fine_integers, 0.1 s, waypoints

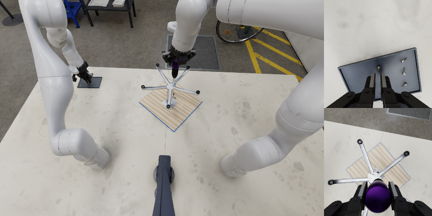R 423 -30 1101, 36 9 -93, 20 -98 -1, 36. L 545 530 802, 0 0 -100, 22 98 0, 9. Camera -93 4 1570, 51 3 -86, 6 -100 0
42266,-3016,110061,-30207,-3047,-5730,3624,54489,52955,80197,-3420,-31202,38,859

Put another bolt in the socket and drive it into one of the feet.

42269,-3011,109357,-30225,-3026,-5690,2678,54295,53114,78732,-3464,-31235,41,929
